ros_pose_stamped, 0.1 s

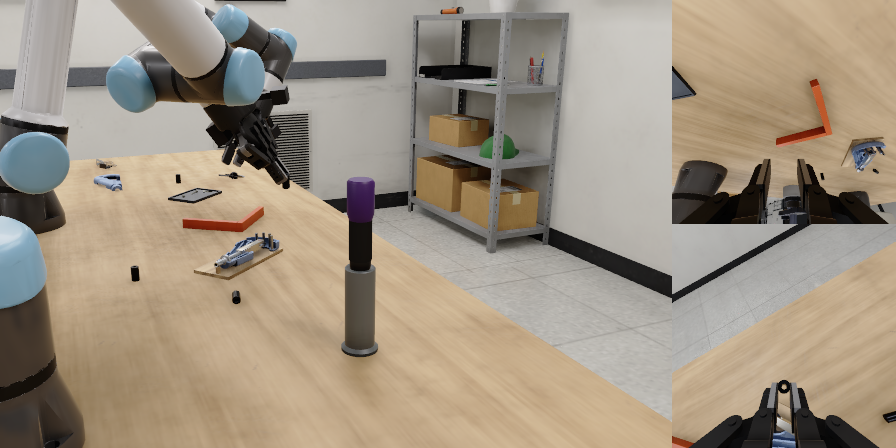R 474 -13 934, 55 -11 -83, -47 -86 -20, 12. L 491 334 896, -49 -29 -82, 50 -87 0, 28. Camera 148 -1066 1163, 37 89 -29, 92 -38 0
right_pose: {position: {x: 0.4737, y: -0.0134, z: 0.9335}, orientation: {x: -0.919, y: 0.265, z: -0.290, w: 0.027}}
right_gripper: {position: 0.0119}
left_pose: {position: {x: 0.4905, y: 0.3340, z: 0.8958}, orientation: {x: 0.922, y: 0.245, z: -0.289, w: 0.079}}
left_gripper: {position: 0.0283}

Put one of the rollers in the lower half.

right_pose: {position: {x: 0.4645, y: 0.0300, z: 0.9014}, orientation: {x: -0.933, y: 0.207, z: -0.294, w: -0.020}}
right_gripper: {position: 0.0000}
left_pose: {position: {x: 0.4905, y: 0.3342, z: 0.8957}, orientation: {x: 0.922, y: 0.245, z: -0.289, w: 0.080}}
